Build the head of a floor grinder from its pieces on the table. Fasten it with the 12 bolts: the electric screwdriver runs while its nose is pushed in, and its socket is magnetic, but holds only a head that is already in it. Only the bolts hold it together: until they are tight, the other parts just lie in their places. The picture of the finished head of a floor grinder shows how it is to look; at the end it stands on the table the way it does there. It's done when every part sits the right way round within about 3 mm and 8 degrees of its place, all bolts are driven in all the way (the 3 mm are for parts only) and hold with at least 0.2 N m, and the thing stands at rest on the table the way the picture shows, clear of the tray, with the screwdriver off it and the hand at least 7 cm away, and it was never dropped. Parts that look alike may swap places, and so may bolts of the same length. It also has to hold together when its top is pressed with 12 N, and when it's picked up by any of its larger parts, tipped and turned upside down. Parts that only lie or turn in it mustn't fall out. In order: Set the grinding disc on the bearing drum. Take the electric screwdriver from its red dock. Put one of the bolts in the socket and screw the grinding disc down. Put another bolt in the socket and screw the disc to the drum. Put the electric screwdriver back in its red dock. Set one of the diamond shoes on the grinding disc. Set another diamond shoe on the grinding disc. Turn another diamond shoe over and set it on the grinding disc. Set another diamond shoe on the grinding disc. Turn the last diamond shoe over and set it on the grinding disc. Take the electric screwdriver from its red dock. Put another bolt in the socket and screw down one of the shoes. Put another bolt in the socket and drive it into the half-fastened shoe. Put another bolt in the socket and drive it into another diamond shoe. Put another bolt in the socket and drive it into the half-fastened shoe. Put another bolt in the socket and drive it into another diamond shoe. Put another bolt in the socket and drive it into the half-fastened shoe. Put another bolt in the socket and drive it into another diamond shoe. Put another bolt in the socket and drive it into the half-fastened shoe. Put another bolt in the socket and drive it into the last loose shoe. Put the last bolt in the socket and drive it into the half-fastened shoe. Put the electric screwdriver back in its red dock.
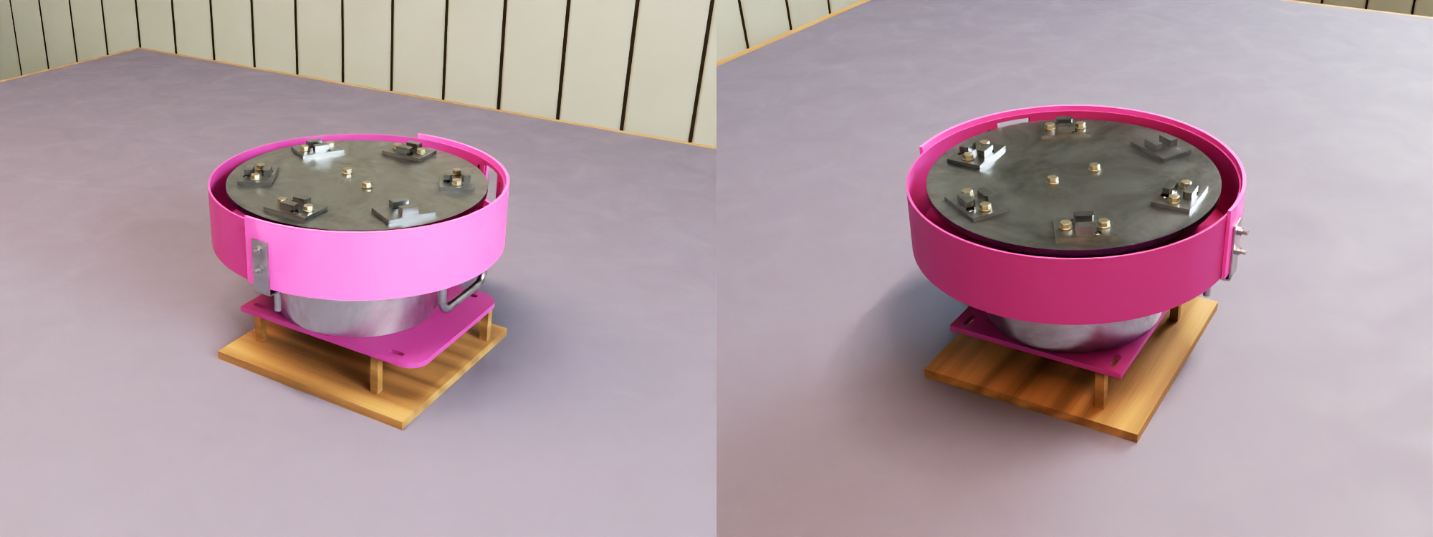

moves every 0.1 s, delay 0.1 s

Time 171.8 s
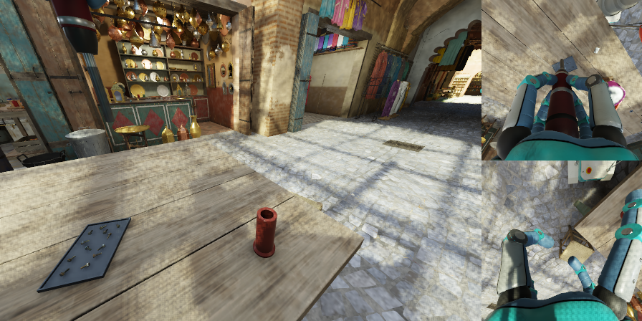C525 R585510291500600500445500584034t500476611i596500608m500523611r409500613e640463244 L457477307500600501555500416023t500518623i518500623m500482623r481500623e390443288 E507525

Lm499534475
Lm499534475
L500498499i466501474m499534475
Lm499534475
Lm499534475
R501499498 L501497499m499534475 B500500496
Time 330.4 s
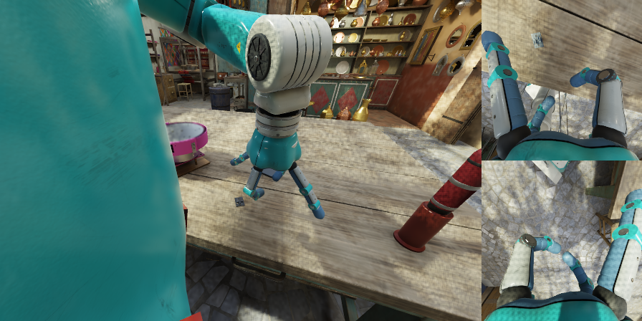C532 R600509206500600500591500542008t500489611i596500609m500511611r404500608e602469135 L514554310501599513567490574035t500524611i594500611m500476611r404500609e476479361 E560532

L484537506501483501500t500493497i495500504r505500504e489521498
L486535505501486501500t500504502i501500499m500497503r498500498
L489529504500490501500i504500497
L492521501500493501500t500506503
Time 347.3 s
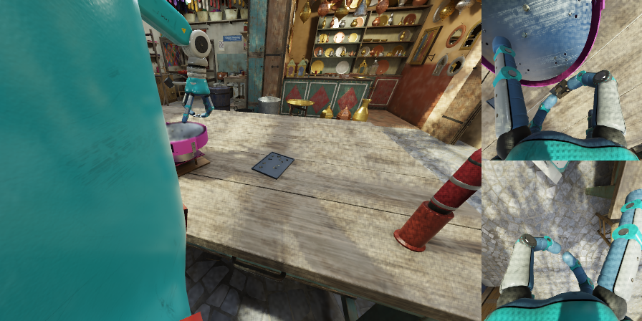C532 R600509206500600499591500542008t500489611i596500609m500511611r404500608e602469135 L464542396490599495404492528026t500520611i587500616m500481611r419500619e426453352 E560532

L491501494498501498500
L485503492498501496500
L481505491498500496500
L483507491498500497500
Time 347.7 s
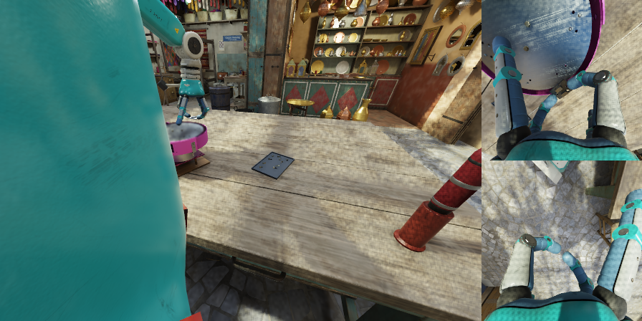C532 R600509206500600499591500542008t500489611i596500609m500511611r404500608e602469135 L459544393494600492404497529026t500520611i587500616m500481611r419500619e424450351 E560532

L490507493498500497500
L495504496
L499501499
L500500499
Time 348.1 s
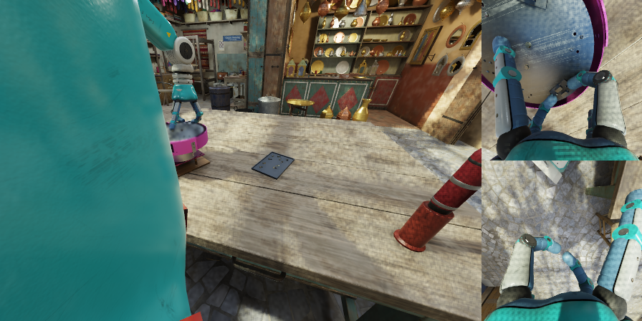C532 R600509206500600499591500542008t500489611i596500609m500511611r404500608e602469135 L455547391497599490404501529026t500520611i587500616m500481611r419500619e423449350 E560532

hold
Lm500506497
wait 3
L500499500
hold
L499500500
L499501500
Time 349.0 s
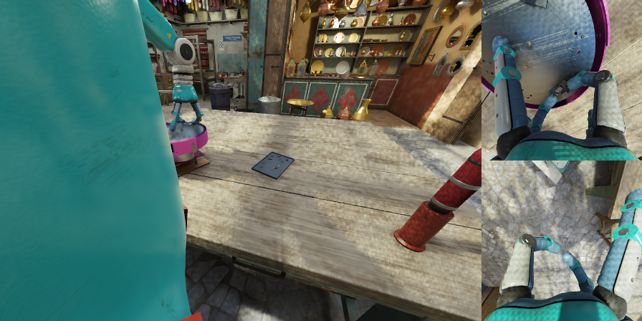C532 R600509206500600499591500542008t500489611i596500609m500511611r404500608e602469135 L455547391497599490404500529026t500520611i587500616m500481611r419500619e423449350 E560532

L500501500
hold
hold
hold
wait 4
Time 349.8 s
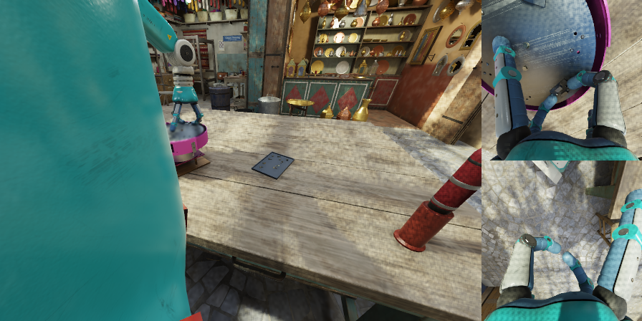C532 R600509206500600500591500542008t500489611i596500609m500511611r404500608e602469135 L455548391497599490404500529026t500520611i587500616m500481611r419500619e423450350 E560532

hold
Lt500498499m500504498
Lt500499500m500501500
Lt500501500m500499500
Lt500502500m500497500
Lt500503500
hold
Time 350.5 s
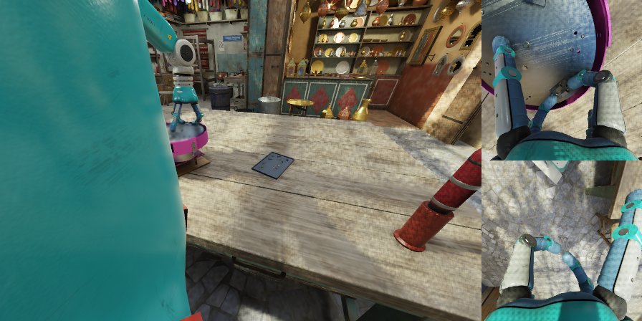C532 R600509206500600499591500542008t500489611i596500609m500511611r404500608e602469135 L456548391497599490404501529027t500521611i587500616m500480611r419500619e423450350 E560532

Li504500497r493500495
Li505500496m500499500r490500493
L500498500r489500493
L500496500i504500497r491500493
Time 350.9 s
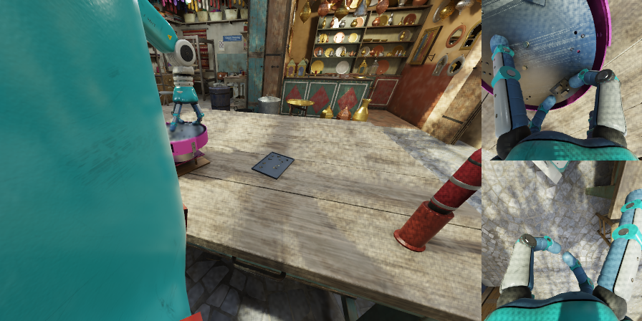C532 R600509206500600499591500542008t500489611i596500609m500511611r404500608e602469135 L456548391497599490404501529032t500523611i589500614m500478611r414500616e423450350 E560532

L500494500r494500495
L501492500501501500500r496500496
L504490502i503500497
L509490505502500501500i503500497
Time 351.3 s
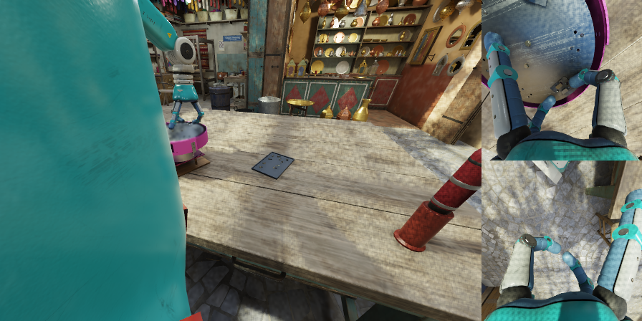C532 R600509206500600499591500542008t500489611i596500609m500511611r404500608e602469135 L456546391497599490404500530032t500523611i593500612m500477611r406500610e423449350 E560532

L513491507502500502500i503500497
L516493508503500502500i502500498
L516494509503500502500
L512496506502500501500i502500498r500500501
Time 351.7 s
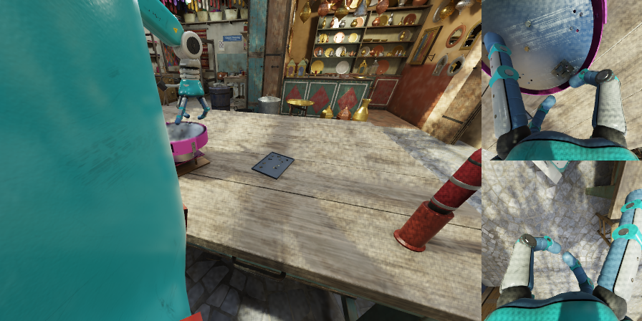C532 R600509206500600499591500542008t500489611i596500609m500511611r404500608e602469135 L461543394495600494405497530032t500523611i592500612m500477611r404500608e424450351 E560532

L507497504i505500496
L502497502501500500500r499500500
hold
hold
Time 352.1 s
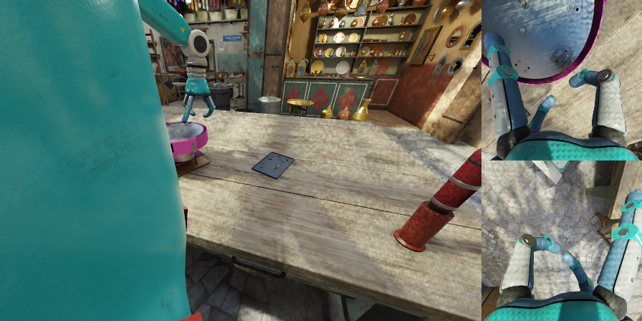C532 R600509206500600499591500542008t500489611i596500609m500511611r404500608e602469135 L465542396494600496405496530032t500523611i593500611m500477611r404500608e425452352 E560532

hold
hold
hold
hold
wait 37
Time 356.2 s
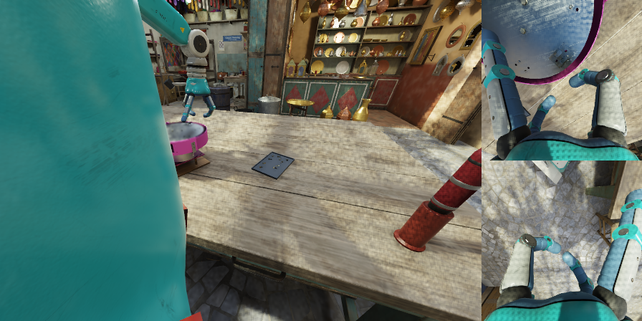C532 R600509206500600499591500542008t500489611i596500609m500511611r404500608e602469135 L465542396494600496405495530032t500523611i596500609m500477611r404500609e425452352 E560532

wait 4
Le498504500
hold
hold
Le497503501
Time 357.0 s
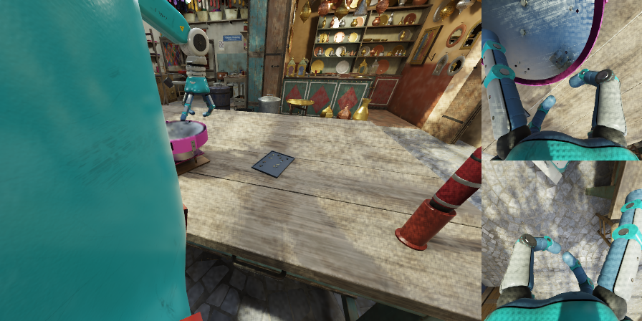C532 R600508206500600499591500542008t500489611i596500609m500511611r404500608e602469135 L465541396494600496405495529032t500523611i596500609m500477611r404500609e425452352 E560532

hold
L498502499
Le496508500
hold
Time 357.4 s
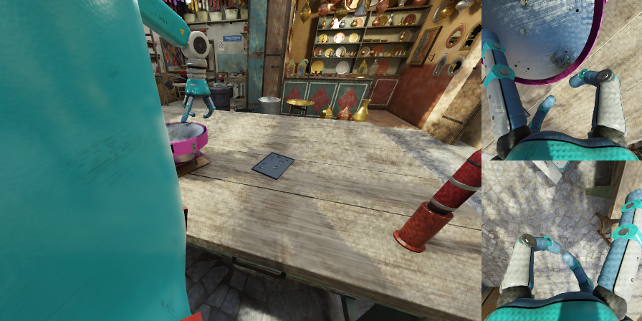C532 R600509206500600499591500542008t500489611i596500609m500511611r404500608e602469135 L465543396494600496405496530032t500523611i596500609m500477611r404500609e424454352 E560532

Le495508499
hold
L499497499500499500500e495507499
L501490499500498500500
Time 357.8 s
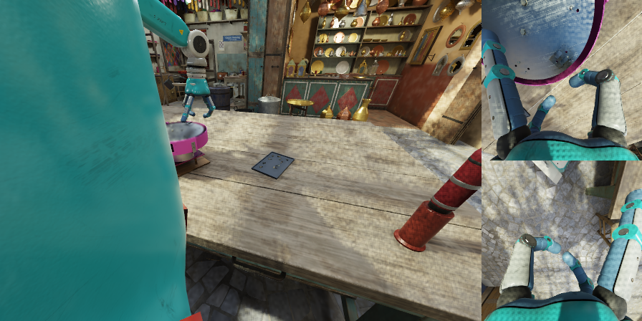C532 R600509206500600499591500542008t500489611i596500609m500511611r404500608e602469135 L465542396494600496405495529032t500523611i596500609m500477611r404500609e422457352 E560532

L502486496500493501500
L507482491501483501500
L512482485502471500500
L517485479503460501500
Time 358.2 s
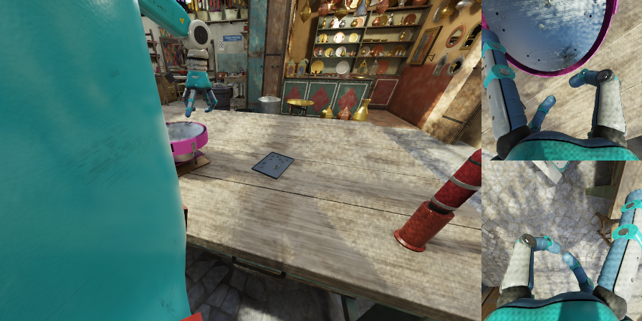C532 R600509206500600499591500542008t500489611i596500609m500511611r404500608e602469135 L467537393494600496401494510032t500523611i596500609m500477611r404500609e424451351 E560532

L519488478503456501500e523468493
L516491481502461500500e526471493
L512493484501467500500e541465489
L511494484501469500500e559462484
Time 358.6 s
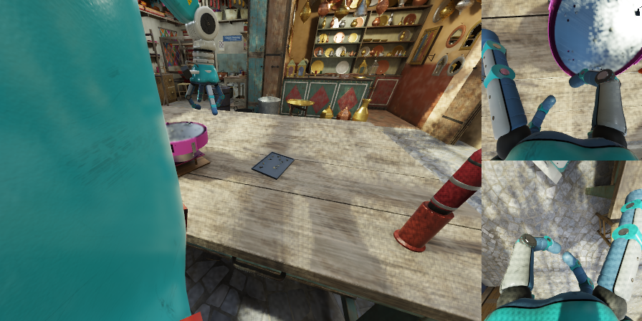C532 R600509206500600499591500542008t500489611i596500609m500511611r404500608e602469135 L475533384495600496415494447032t500523611i596500609m500477611r404500609e441431346 E560532

L512493486501469500500
L508494492501479500500
L502497497500492500500
R498498500
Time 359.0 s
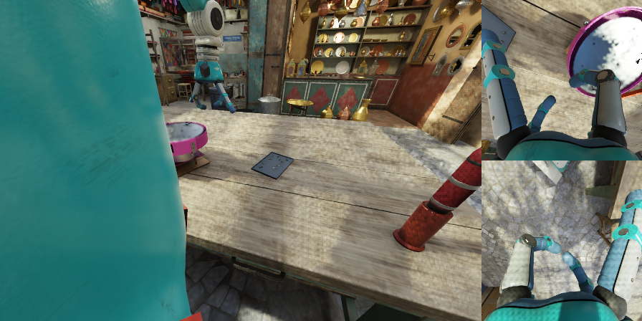C532 R600509206500600499591500542008t500489611i596500609m500511611r404500608e602469135 L478531380495600497435494424032t500523611i596500609m500477611r404500609e457422341 E560532

hold
hold
hold
hold
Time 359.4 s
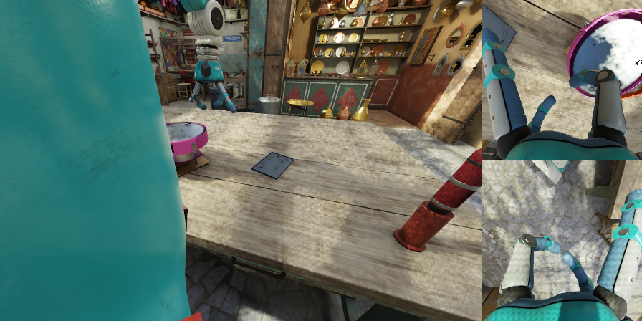C532 R600509206500600500591500542008t500489611i596500609m500511611r404500608e602469135 L478531380496600496436494424032t500523611i596500609m500477611r404500609e458422341 E560532

hold
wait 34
L499498500500501499500
L499497499
L499495498499502499500
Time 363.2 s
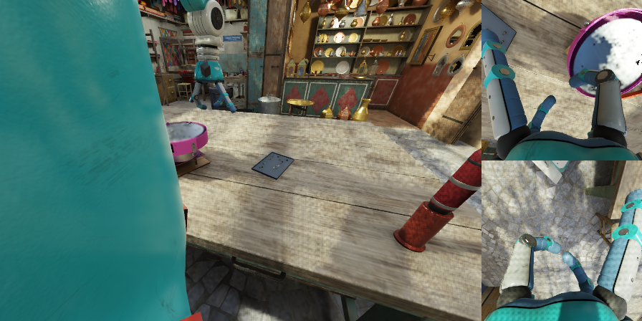C532 R600509206500600499591500542008t500489611i596500609m500511611r404500608e602469135 L478531380496600496435495424032t500523611i596500609m500477611r404500609e457422341 E560532

L498494498499504498500
L498494498499505497500
L498493497498506497500
L498492495497507496500
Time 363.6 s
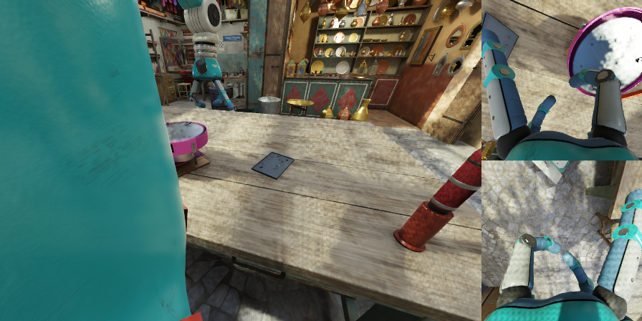C532 R600509206500600499591500542008t500489611i596500609m500511611r404500608e602469135 L478529379499600495431496428032t500523611i596500609m500477611r404500609e454421340 E560532

L498493494497509495500e479501499
L499494492497510495500
L500494491496511494500e476504501
L501494490496513493500e473507502
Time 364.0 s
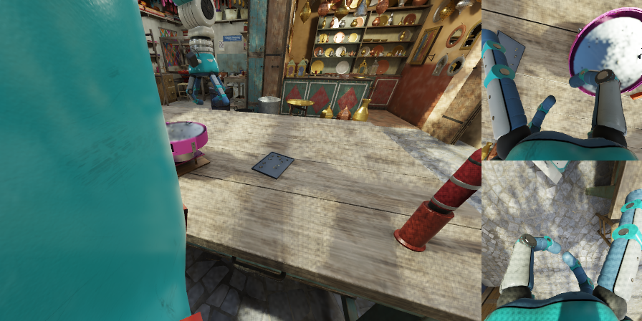C532 R600509206500600499591500542008t500489611i596500609m500511611r404500608e602469135 L478527377505599490422497437032t500523611i596500609m500477611r404500609e446421340 E560532

L503496488496515493500e473510502
L505498485496517492500e475513503
L508498484496519491500e477515504
L510499483496520491500e478518506
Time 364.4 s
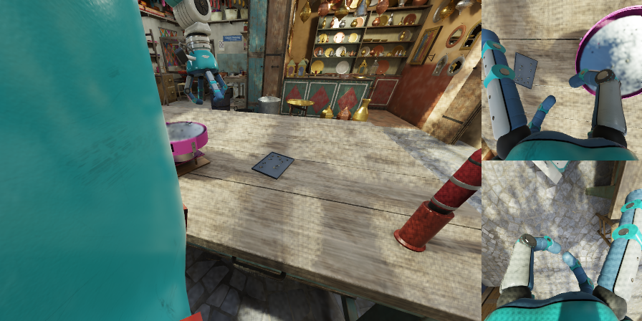C532 R600509206500600499591500542008t500489611i596500609m500511611r404500608e602469135 L480526371513598482410504457032t500523611i596500609m500477611r404500609e435426341 E560532

L513500481496522490500e481520507
L516500479496524490500e484523508
L519500478497525489500e487525510
L521499477498527489500
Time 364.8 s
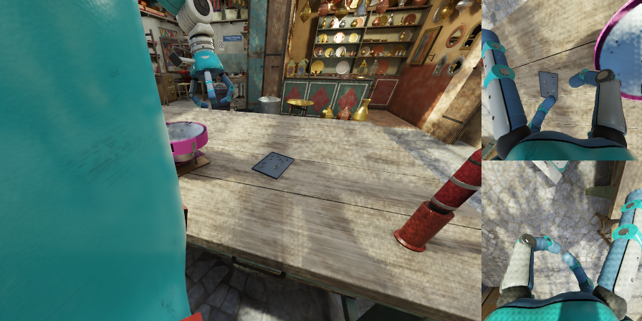C532 R600509206500600499591500542008t500489611i596500609m500511611r404500608e602469135 L486526363519594471402516488032t500523611i596500609m500477611r404500609e426434344 E560532

L523498475499529489500e497526513
L525497474499530488500
L527496474500532488500
L526495474502532489500e511524514
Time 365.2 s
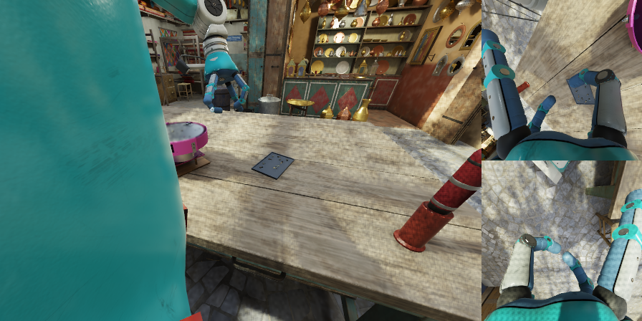C532 R600509206500600500591500542008t500489611i596500609m500511611r404500608e602469135 L496526351520589460411533530032t500523611i596500609m500477611r404500609e425446349 E560532

L526492474503532489500
L527490473504534488500e520517513
L524490475505534489500
L523487476506533490500e526509512
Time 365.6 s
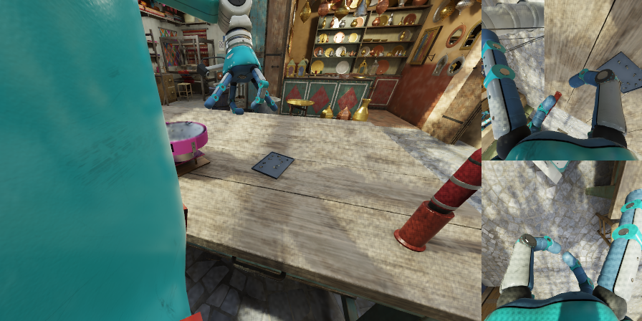C532 R600509206500600499591500542008t500489611i596500609m500511611r404500608e602469135 L508523340513588455443544570032t500523611i596500609m500477611r404500609e431455355 E560532

L522487477507532491500e529504510
L521486478508532491500
L519486480509531492500e530501506
L517485482509530493500e530494504
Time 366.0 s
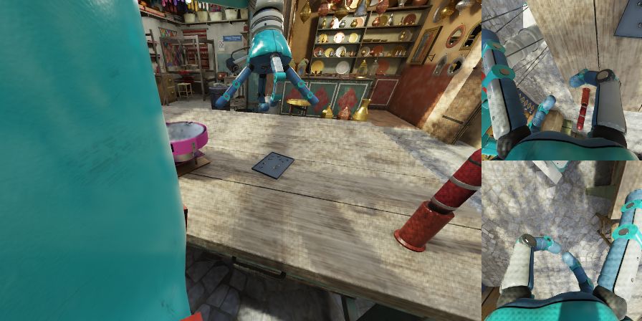C532 R600509206500600499591500542008t500489611i596500609m500511611r404500608e602469135 L517518330504592460492540591032t500523611i596500609m500477611r404500609e444459360 E560532

L515485483510528494500
L513486485510526494500e527492501
L512486487510524495500
L511486489510522496500e524488498
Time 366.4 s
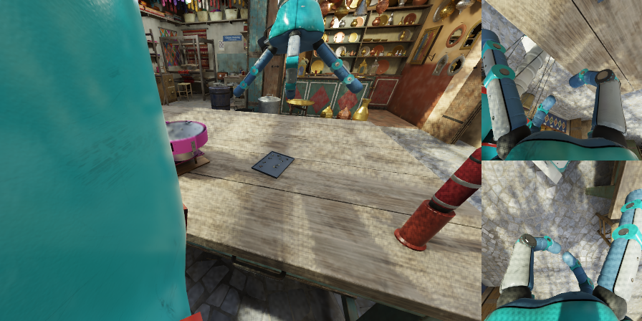C532 R600508206500600499591500542008t500489611i596500609m500511611r404500608e602469135 L524513323499597474536525590032t500523611i596500609m500477611r404500609e456456361 E560532

L509487490509520497500
L508487491509518497500e518488497
L506489493508515497500
L505490494507512498500e512489496
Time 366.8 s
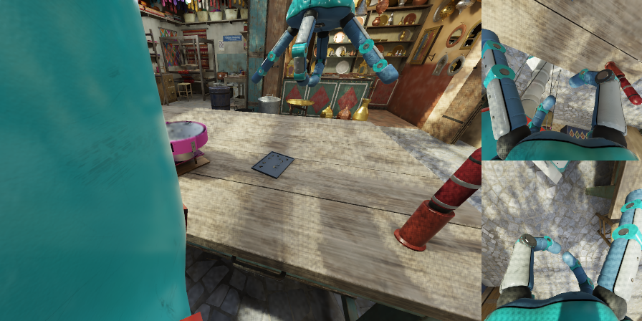C532 R600509206500600499591500542008t500489611i596500609m500511611r404500608e602469135 L529508319498599489563510577032t500523611i596500609m500477611r404500609e466451360 E560532

L504491495506510499500
L503493497505508499500
L502495498503506499500
L501496498502504499500
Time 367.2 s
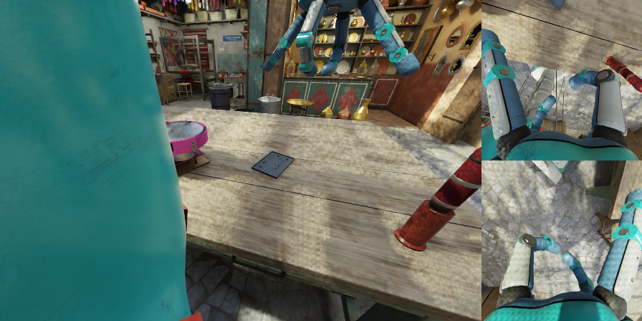C532 R600508206500600499591500542008t500489611i596500609m500511611r404500608e602469135 L531504317499600499575501566032t500523611i596500609m500477611r404500609e471447359 E560532

L500497499
hold
hold
hold
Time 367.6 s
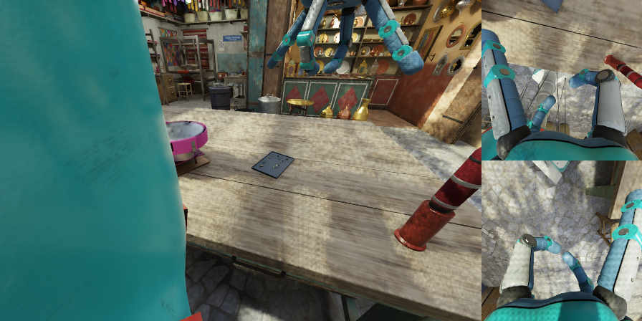C532 R600508206500600499591500542008t500489611i596500609m500511611r404500608e602469135 L532504317500600501577500563032t500523611i596500609m500477611r404500609e472447358 E560532

hold
hold
hold
B500500499
